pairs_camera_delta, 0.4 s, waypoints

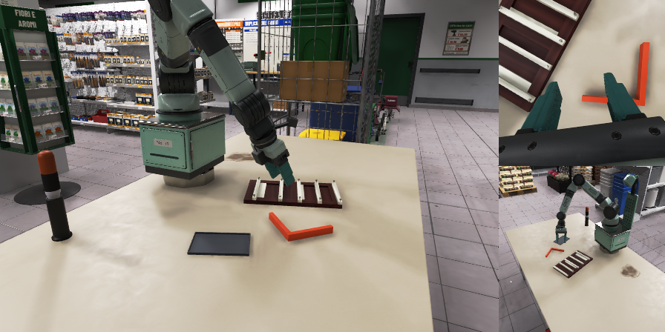R 91 29 913, 39 76 52, 53 28 -80, 58. Camera 450, 0 -95 -32

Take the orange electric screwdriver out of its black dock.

position x=-138 y=-17 z=-58 rotation rx=-2.9 ry=-9.7 rz=+1.3
